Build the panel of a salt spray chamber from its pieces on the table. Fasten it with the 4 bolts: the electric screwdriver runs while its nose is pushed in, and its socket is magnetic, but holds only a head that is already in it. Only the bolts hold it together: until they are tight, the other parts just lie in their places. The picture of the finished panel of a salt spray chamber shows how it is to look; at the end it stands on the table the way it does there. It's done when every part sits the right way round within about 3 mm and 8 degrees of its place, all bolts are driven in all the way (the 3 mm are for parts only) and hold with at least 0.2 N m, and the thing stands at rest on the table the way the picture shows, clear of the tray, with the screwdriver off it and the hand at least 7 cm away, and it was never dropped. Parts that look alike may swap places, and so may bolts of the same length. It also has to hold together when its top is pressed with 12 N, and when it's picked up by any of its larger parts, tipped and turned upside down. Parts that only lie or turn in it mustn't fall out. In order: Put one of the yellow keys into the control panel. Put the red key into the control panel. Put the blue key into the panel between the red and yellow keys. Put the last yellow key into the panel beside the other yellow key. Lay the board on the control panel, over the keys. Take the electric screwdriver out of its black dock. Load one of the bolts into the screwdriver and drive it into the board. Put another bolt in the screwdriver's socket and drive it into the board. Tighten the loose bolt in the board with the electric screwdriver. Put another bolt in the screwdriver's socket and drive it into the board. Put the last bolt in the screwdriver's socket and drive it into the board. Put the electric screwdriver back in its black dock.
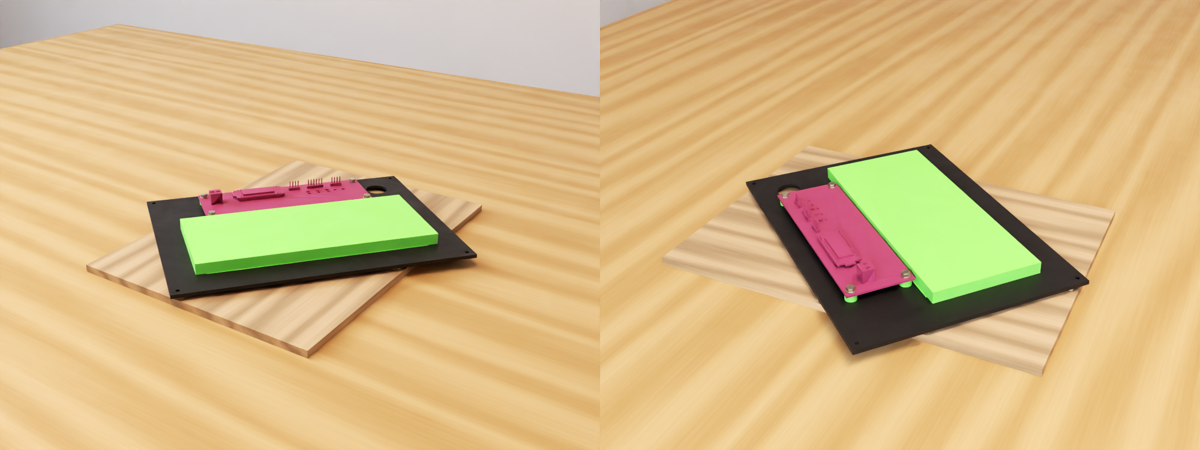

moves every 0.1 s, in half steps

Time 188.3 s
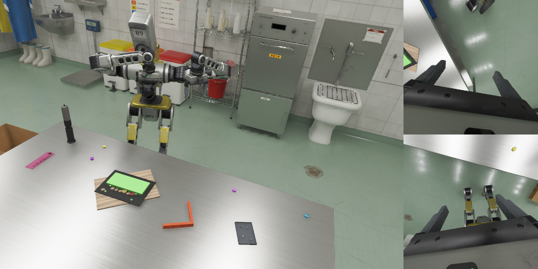C533 R445671614500600501401500488110e373634618 L511667609500600500580500560110e549644657

R512502504498496499500 L513500513500496500500 B500500579
R510500503500496500500 L512500513500496500500e505498516 B500500582
R510500503500496500500 L508498511500496500500 B500500583
R505500503 L505500507 B500500584
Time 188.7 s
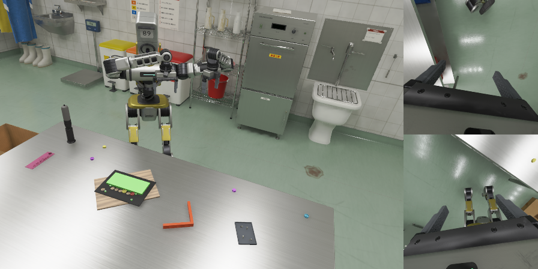C533 R467671622500600500408500461110e396633608 L532667635500600500560500580110e556644691

R504502502 L502500505 B500500585
R502500501 L501500503 B500500585
B500500584
B500500582
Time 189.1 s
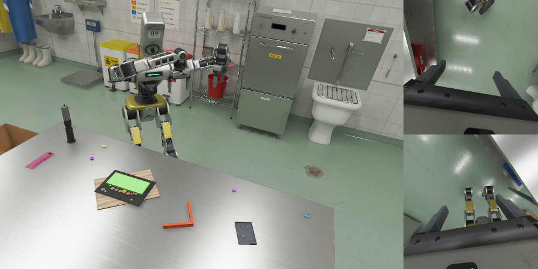C533 R485672634500600500420500440110e419634603 L544667664500600500539500592110e553645724

R496500498 L498500495 B500500579
R496500496500502500500 L497500492 B500500576
R495500493 L496500489500502500500 B500500572
R495500493500502500500 L497500487500504500500 B500500568
